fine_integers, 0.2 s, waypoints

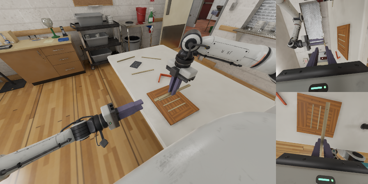R 368 -373 210, 0 0 -100, -100 0 0, 13. L 369 -169 216, 0 -100 -1, -1 1 -100, 30. Base. Head -28 46. Camera 141 -38 578, 61 -33 -72, -47 -88 0
36832,-37296,21017,22222,-22158,-2,1342,36850,-16929,21624,93,-22212,22073,3011,0,0,0,-4885,8026

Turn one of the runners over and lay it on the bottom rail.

36724,-39167,17957,22115,-22251,2,48,36850,-16936,21622,126,-22201,22079,3011,21,-1,0,-4883,8026
